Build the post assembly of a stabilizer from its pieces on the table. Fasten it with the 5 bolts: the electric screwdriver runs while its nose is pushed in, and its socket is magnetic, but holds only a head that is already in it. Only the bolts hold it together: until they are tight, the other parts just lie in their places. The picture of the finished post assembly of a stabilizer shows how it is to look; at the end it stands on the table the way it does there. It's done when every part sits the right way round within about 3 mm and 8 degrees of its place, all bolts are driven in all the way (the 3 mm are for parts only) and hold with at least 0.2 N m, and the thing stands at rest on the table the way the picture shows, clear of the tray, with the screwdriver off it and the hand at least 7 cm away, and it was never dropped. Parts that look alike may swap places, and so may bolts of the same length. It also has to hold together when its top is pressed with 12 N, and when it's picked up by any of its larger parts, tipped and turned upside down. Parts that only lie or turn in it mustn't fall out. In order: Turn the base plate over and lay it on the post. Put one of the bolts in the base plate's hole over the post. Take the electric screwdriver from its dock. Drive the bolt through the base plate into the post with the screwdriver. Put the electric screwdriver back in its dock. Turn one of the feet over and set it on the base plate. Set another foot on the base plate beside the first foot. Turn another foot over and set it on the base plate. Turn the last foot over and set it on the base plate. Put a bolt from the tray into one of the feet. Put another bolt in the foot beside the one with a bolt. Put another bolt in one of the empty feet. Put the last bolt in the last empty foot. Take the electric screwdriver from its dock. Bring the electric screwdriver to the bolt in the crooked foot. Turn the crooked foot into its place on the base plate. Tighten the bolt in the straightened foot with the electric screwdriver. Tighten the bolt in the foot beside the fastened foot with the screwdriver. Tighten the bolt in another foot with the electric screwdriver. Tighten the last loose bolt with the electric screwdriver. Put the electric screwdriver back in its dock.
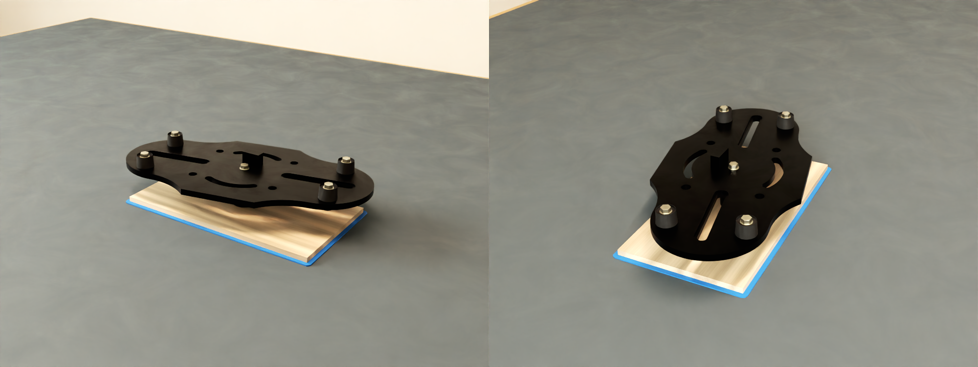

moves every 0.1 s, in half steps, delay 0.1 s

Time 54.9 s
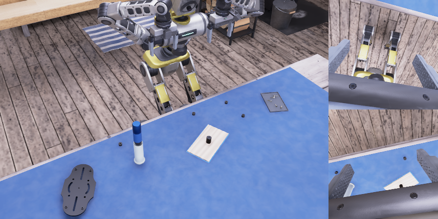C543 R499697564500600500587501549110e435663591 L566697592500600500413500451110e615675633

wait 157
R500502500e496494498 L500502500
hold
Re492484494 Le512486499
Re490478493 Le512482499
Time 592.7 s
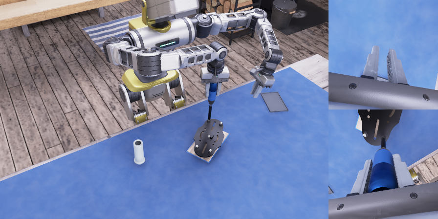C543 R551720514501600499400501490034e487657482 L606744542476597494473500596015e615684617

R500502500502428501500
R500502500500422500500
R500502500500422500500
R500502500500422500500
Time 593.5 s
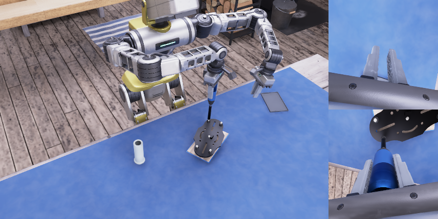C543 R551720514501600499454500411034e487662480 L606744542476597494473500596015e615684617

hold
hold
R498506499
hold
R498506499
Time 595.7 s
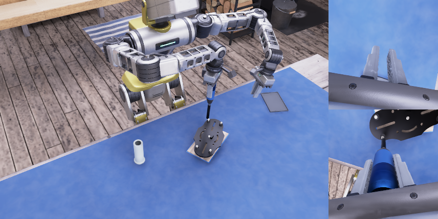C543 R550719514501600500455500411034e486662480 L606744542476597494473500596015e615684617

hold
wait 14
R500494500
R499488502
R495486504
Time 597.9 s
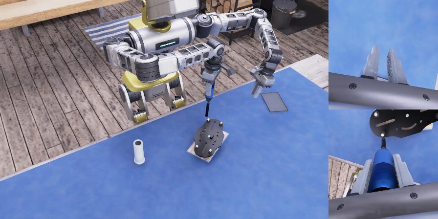C543 R548717515501600500455500411034e485660480 L606744542476597494473500596015e615684617

hold
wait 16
R503500499
R511508497
R517516493
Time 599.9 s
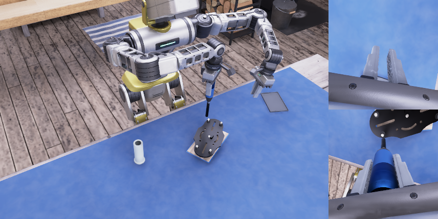C543 R550718514501600500455500411034e485661480 L606744542476597494473500596015e615684617

R512514495
R504510497
R500506500
R500504500500510500500
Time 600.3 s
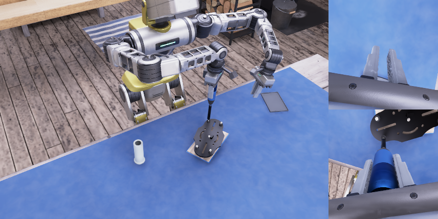C543 R551720514501600500455500411034e487662480 L606744542476597494473500596015e615684617

R500502500500536500500
R500502500500562500500
R500502500500574500500
R499502502500576500500
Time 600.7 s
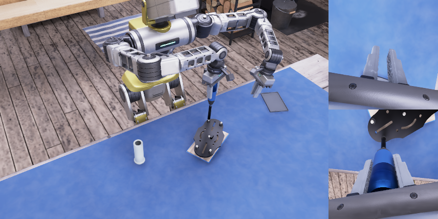C543 R551720514501600499425500434034e487661481 L606744542476597494473500596015e615684617

R498502499500576500500
R498502499500576500500
R498502499502576501500
R499502502502556501500
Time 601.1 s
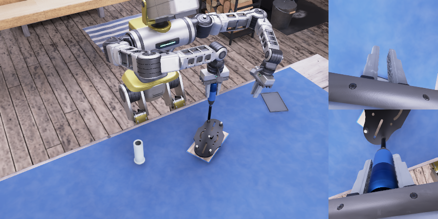C543 R551720514501600498401501484034e486658482 L606744542476597494473500596015e615684617

R500504500502502501500
R502504501502450501500
R502504501502426501500
R501504503502422501500
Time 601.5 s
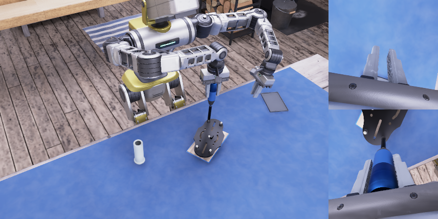C543 R551720514501600498407500464034e487659482 L606744542476597494473500596015e615684617

R499504502502422501500
R499504502502422501500
R500504500502422501500
R499504502502430501500
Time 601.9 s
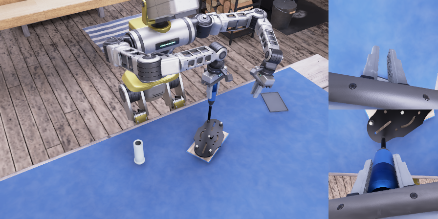C543 R551721514501600499440500420034e487662481 L606744542476597494473500596015e615684617

R499502502502458501500
hold
R497504501
hold
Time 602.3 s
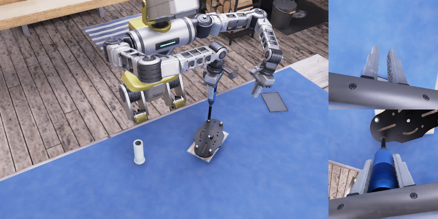C543 R551720514502600499455500411034e487663480 L606744542476597494473500596015e615684617

R497506501
R499508502
hold
hold
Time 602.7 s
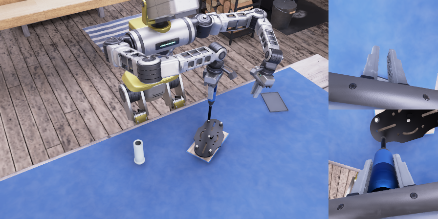C543 R551721514501600499455500411034e487663480 L606744542476597493473500596015e615684617

hold
hold
hold
hold
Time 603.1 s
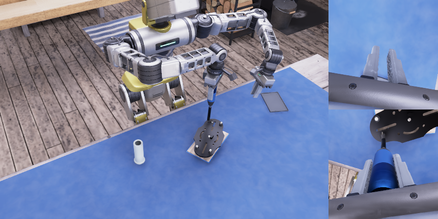C543 R551722514501600500455500411034e487663480 L606744542476597494473500596015e615684617

hold
hold
hold
hold
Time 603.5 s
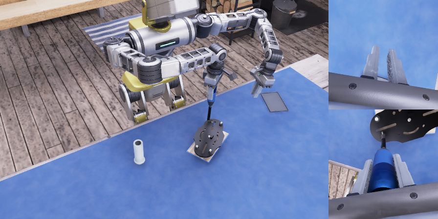C543 R551722514501600500455500411034e487663480 L606744542476597494473500596015e615684617

hold
hold
hold
hold
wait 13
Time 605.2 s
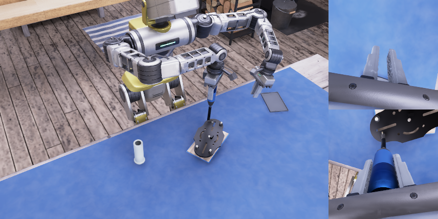C543 R551722514501600500455500411034e487663480 L606744542476597494473500596015e615684617

hold
hold
hold
hold
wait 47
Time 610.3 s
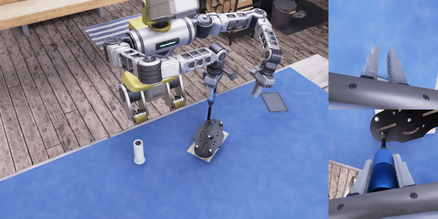C543 R551722514501600500455500411034e487663480 L606744542476597494473500596015e615684617

hold
hold
hold
hold
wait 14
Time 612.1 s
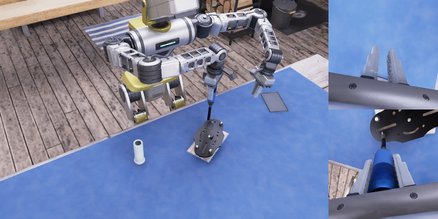C543 R551722514501600500455500411034e487663480 L606744542476597494473500596015e615684617

hold
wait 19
R500496500
R500494500
R500490500
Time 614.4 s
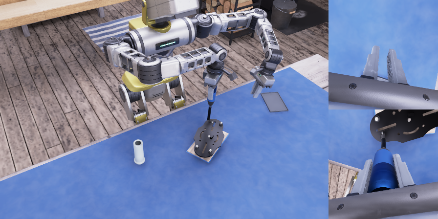C543 R551721514501600500455500411034e487663480 L606744542476597494473500596015e615684617

R500490500
R500488500
R500484500
R495480502
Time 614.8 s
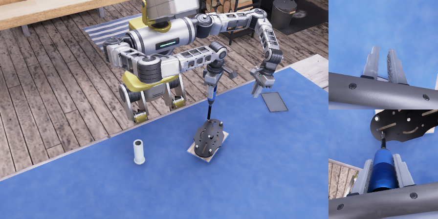C543 R551719514501600500455500411034e487662480 L606744542476597494473500596015e615684617

R485478508
R478482511
R475490512
R480496507
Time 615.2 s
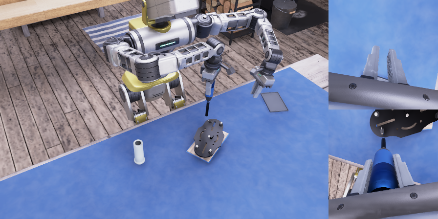C543 R547716516501600500455500411034e484660479 L606744542476597494473500596015e615684617

hold
hold
hold
hold
hold
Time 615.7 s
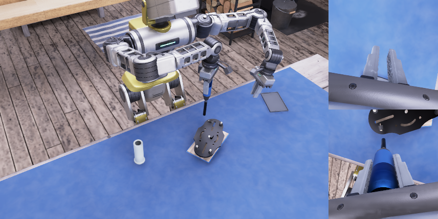C543 R546716516501600500455500411034e483660479 L606744542476597494473500596015e615684617

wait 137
R498490499 L499492497500498500500
R489470494 L496472495500490500500
R473456483 L491456491499478502500
R446468466 L486462483499462502500
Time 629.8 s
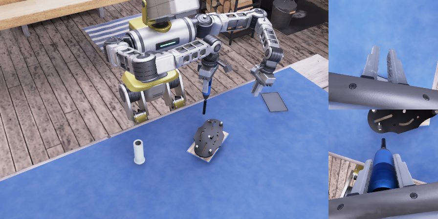C543 R543711515501600500455500411034e480658478 L605739541476597491465500594015e615683618

R423490449 L483476477499450502500
R410502440e399504463 L479488475499446502500
R405506439 L479492475498444504500
R405508439 L479494475498444504500
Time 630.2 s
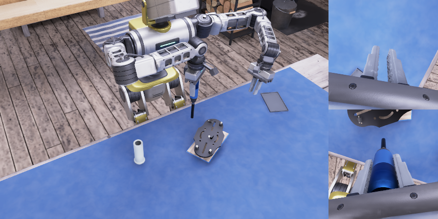C543 R525710503502600500455501411034e460658471 L601736536480596482433500574015e615683618

R408510439 L479496475497444501500
R409510437501500503500 L478496474497444501500
R409508437 L478496474497444501500
R409508437 L478498474496446503500
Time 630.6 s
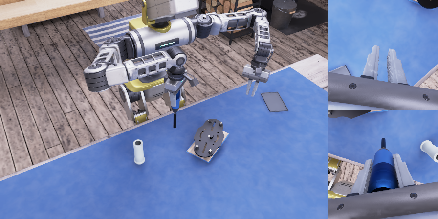C543 R506713489501600500455501411034e436664469 L597735530488596474409500541015e616683616

R409508437e393520521 L478498474496446503500e506498476
R408506439 L476498473496444503500
R412502440 L473500474496444500504
R420502450 L467504477496444500500
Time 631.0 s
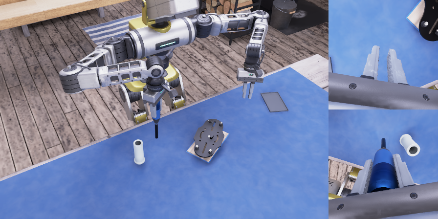C543 R486714476501600500455500411034e414669475 L592735524499595468400500502015e617684610

R435502460 L464506478493444501500
R455500473 L460508478491444500500
R472500485 L455514478490444497500
L448520478489446494500
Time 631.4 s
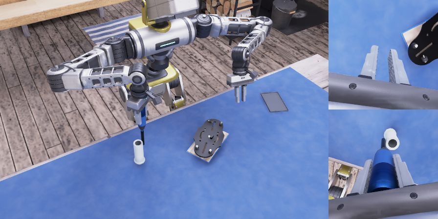C543 R476715471502600501456502410034e405672480 L583737519514593466408500462019e619687596

R491500495 L441524479488446493503e490530390
R494498494496500507500 L431530481485448490500
L424536484484452487500
L416542486483456486500e435548355
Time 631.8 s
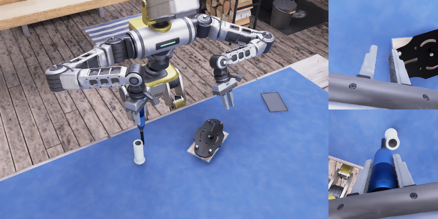C543 R476715470503600502456503410034e404672480 L569743515534588466428501431022e613697570

L418544487485460485505e420526358
L431542489488468484500e417512380
L447538492491474488500e427506412
L468532496494484494500e453504449
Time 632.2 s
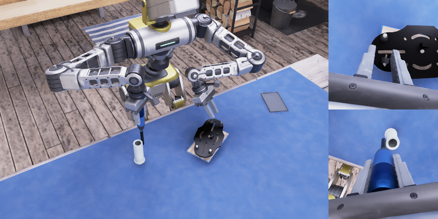C543 R476715470503600502456503410034e404672480 L555752513551580468447500415027e597701545

L485522499496492498500
L496512500500498500500
hold
hold
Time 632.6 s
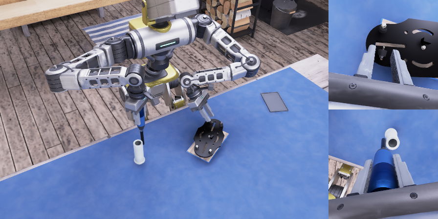C543 R476715470503600502456503410034e404672480 L553755513553579469450500413027e594702542

hold
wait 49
R496500495 L498500499500500500503
R502500501 L498506499e498492495
R510500510 L498514499501502498495
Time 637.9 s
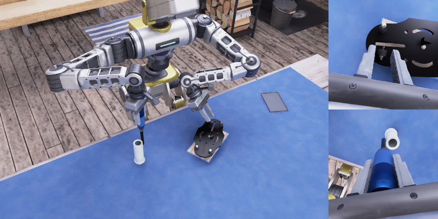C543 R476715470503600502456503410034e404672480 L553755513553579469450500413030e594701542

R518500517 L501518498501504498500e495488493
R525500521 L502516501
R522498519 L501512503e498492495
R514498512e512492495 L499512502
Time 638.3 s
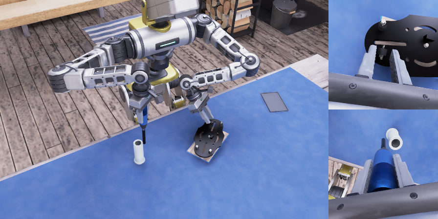C543 R480715474500600500455500411034e409671477 L553759513553579468449500414025e593699541

R508498507
hold
hold
L499502502500500500475
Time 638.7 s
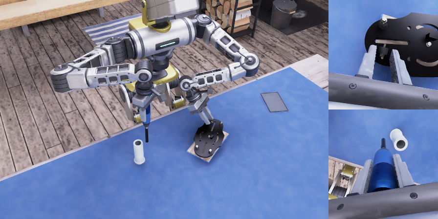C543 R481715475500600500455500411034e410670477 L553760513553579468449500414025e593699540

hold
hold
hold
hold
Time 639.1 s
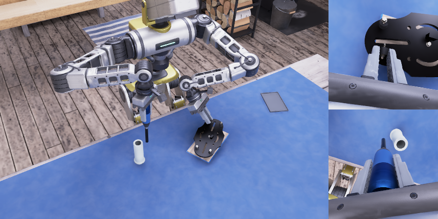C543 R481715475500600500455500411034e410670477 L553760513553578468449500414014e593699540

hold
hold
hold
hold
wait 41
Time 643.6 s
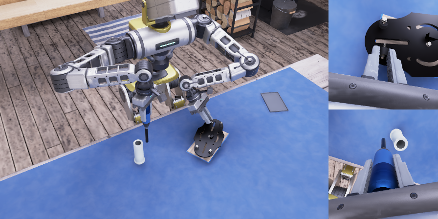C543 R481715475500600500455500411034e410670477 L552760513553578468449500414014e593699540

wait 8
L500494500e499488497
L500482500e499470490
L500474500503496506500e506464494
L499478502509490516500
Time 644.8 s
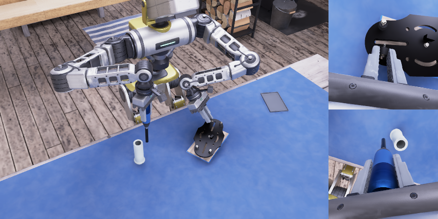C543 R481716475500600500455500411034e410670477 L552757513552580470449500414014e593695539

L499484502516484529500
L497490501519478540500
L496494500520476547500
L496496500519474549500
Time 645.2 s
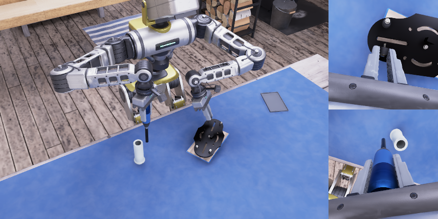C543 R481715475500600500455500411034e410670477 L552754513527596489465500406014e601694547

L496498500516474550500e538504555
L496500500513474551500e535516558
L497500501512476550500
L497500501509476550500
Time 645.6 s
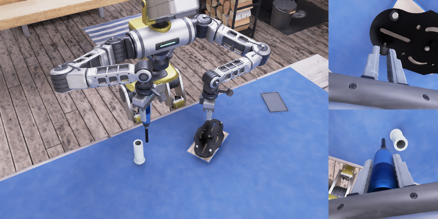C543 R481716475500600500455500411034e410670477 L551754513496600501481500402014e608697559

L498496499506474551500
L499500502505474553500
L499500502502474551500
L499500502499474552500
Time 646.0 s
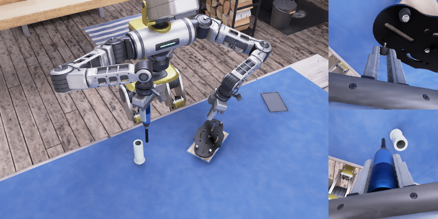C543 R481715475500600500455500411034e410670477 L551754513459591499500499400014e613702574

L497500501496476553500
L497502501495476552500
L500502500493476546500
L502504501494480540500
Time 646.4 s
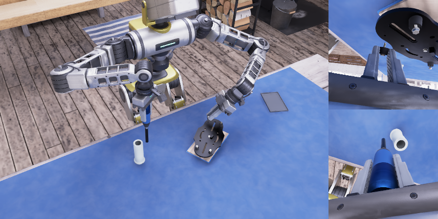C543 R481715475500600500455500411034e410670477 L551754513428567484521499402014e614707588

L502508501494484531500
L500512500496490520500
L499510502496494511500
L499506502
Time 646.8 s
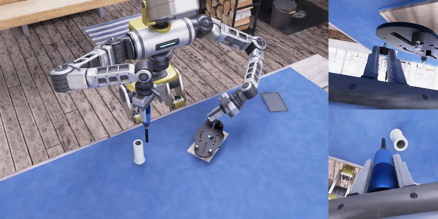C543 R481716475500600500455500411034e410670477 L551756513421557478527500404014e613710594

hold
hold
hold
hold
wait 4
